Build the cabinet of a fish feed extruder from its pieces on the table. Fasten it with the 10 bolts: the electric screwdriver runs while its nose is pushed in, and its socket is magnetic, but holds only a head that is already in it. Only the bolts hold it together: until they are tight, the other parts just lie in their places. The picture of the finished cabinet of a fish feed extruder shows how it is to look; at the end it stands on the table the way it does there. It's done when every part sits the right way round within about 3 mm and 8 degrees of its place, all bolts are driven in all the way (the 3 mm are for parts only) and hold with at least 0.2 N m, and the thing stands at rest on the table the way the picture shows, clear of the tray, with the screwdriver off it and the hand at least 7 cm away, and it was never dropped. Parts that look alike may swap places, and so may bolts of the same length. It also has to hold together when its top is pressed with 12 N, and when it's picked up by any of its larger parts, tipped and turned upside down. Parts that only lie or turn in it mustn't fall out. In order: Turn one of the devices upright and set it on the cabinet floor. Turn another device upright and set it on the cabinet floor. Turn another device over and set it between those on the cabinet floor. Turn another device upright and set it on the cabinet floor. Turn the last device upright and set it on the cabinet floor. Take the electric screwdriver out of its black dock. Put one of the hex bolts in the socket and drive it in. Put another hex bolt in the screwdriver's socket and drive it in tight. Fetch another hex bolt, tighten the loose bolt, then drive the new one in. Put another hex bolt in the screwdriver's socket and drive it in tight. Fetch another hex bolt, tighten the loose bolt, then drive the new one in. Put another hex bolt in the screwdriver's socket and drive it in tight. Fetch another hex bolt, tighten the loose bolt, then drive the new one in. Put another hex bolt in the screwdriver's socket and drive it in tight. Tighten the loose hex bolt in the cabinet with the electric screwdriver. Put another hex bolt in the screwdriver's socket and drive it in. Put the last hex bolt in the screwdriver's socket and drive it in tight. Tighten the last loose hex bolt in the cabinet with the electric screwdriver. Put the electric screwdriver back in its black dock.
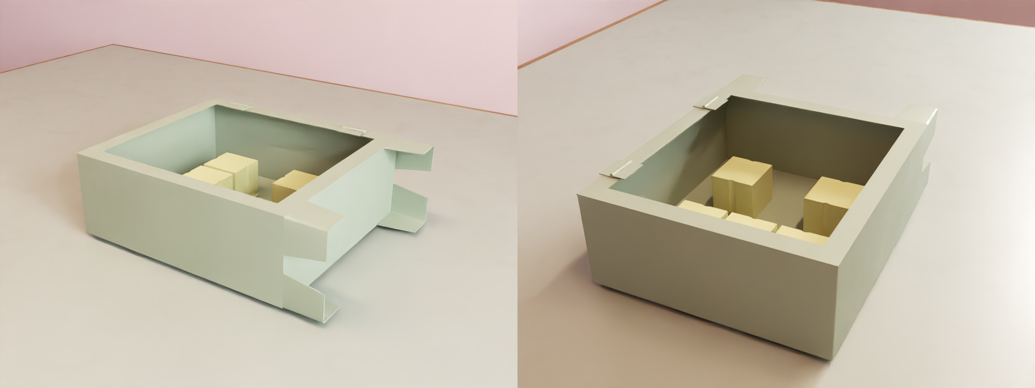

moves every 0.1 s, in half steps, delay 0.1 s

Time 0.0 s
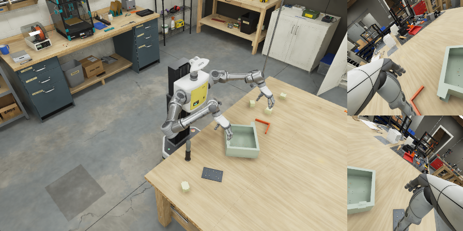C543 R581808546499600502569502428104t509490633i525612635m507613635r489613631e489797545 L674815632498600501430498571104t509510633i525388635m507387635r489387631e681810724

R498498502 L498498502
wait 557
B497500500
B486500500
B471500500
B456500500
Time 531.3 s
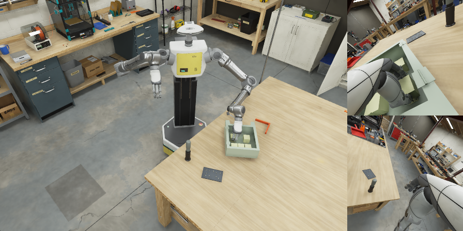C543 R469755596500600502507502400104t509490633i525612635m507613635r489613631e398745655 L616875598491600501507500600038t514476634i526423636m507422637r488453560e661813703

Lr500501502
Lt500501500i499500500m500500499
Lt499504499i499497499m500497499
Lt499505500i499495499m500495499r500502504
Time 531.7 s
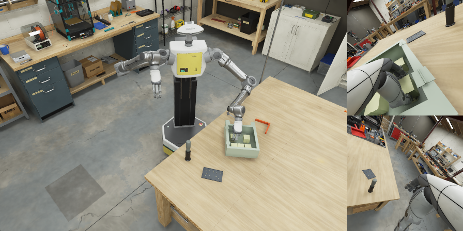C543 R469755596500600502507502400104t509490633i525612635m507613635r489613631e398745655 L616875598491600501507499600040t514477634i526421636m507420636r488454562e661813703

Lm500497499r501501506
Lt500501500i500498500m500499500r501501506
Lt500502500i500498500m500498500r500501505
Lt500503500i500497500m500497500
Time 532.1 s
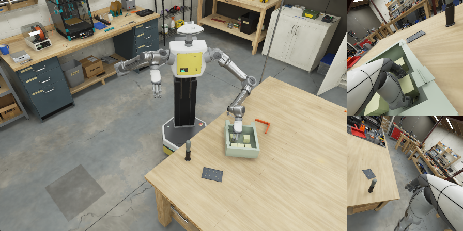C543 R469755596500600502507502400104t509490633i525612635m507613635r489613631e398745655 L616875598491600501507499600048t513481634i525417635m507416635r489456568e661813703

Lr500501502
hold
L500496500t500502500i500498500m500498500
L500492500
L500484500
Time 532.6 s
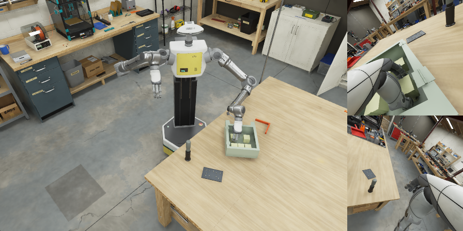C543 R469755596500600502507502400104t509490633i525612635m507613635r489613631e398745655 L616875598491600501507499600055t513484634i525414635m507413635r489457571e661813703

L498474500t500501500
L498462498
L498450494
L498438492e515464479
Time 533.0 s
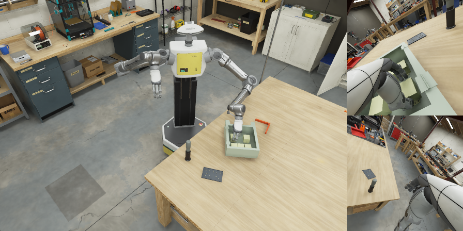C543 R469755596500600502507502400104t509490633i525612635m507613635r489613631e398745655 L616870597491600501507500600057t513486634i525413635m507412635r489457571e662811702

L498426490
L498422490
L500426494
L500438498
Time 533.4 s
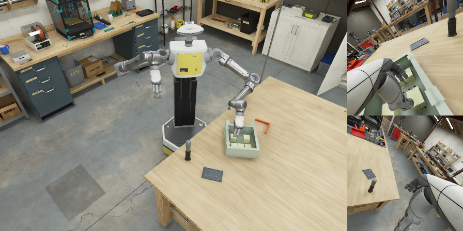C543 R469755596500600502507502400104t509490633i525612635m507613635r489613631e398745655 L616856595491600501507500600057t513486634i525413635m507412635r489457571e665803699

L502454500
L502472502
hold
L500494502
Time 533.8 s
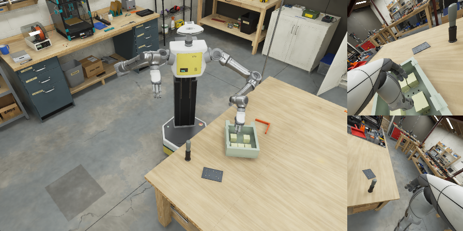C543 R469755596500600502507502400104t509490633i525612635m507613635r489613631e398745655 L616847595491600501507500600057t513486634i525413635m507412635r489457571e667798698

hold
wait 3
B500499501
B501495506
B504488514
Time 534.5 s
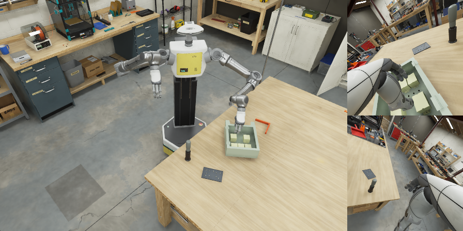C543 R469755596500600502507502400104t509490633i525612635m507613635r489613631e398745655 L616846595491600501507499600057t513486634i525413635m507412635r489457571e668798698

B507480524
B510472534
B513464542
B516458550
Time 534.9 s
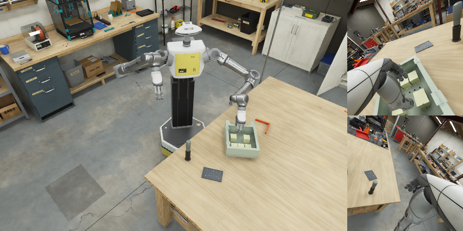C543 R471754592500600502512502401104t509490633i525612635m507613635r489613631e397745644 L618846597491600501502500600057t513486634i525413635m507412635r489457571e663798704

B519452558
B521446565
B523441571
B525438576
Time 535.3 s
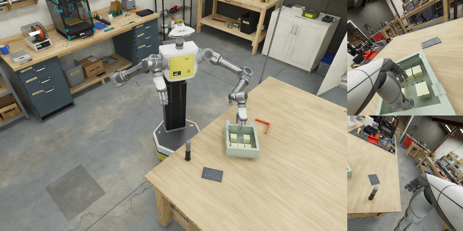C543 R479754574500600502529502404104t509490633i525612635m507613635r489613631e397745614 L623846605491600499484500599057t513486634i525413635m507412635r489457571e650798716

B527435580
B528433582
B529431584
B529431584
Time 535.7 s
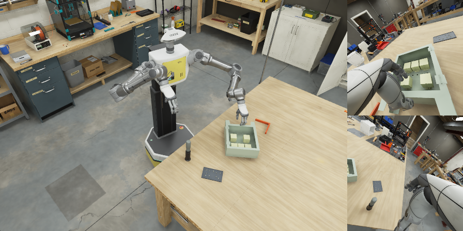C543 R494755553499600502550502413104t509490633i525612635m507613635r489613631e406745575 L628846616491600497462500593057t513486634i525413635m507412635r489457571e629798731

B528431584
B527433582
B526435579
B525438575
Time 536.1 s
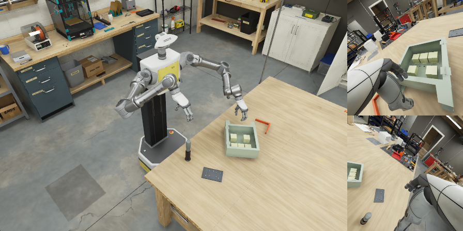C543 R515755535499600502569503428104t509490633i525612635m507613635r489613631e424745536 L629846628492600495441499581057t513486634i525413635m507412635r489457571e603798741

B523442570
B521447564
B519453557
B516459550
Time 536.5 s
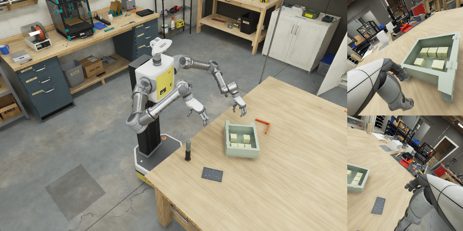C543 R535755525498600502582503443104t509490633i525612635m507613635r489613631e446745506 L629846639493600494426499567057t513486634i525413635m507412635r489457571e580798744

B513466541
B509473532
L498498504 B507481523
B504489514
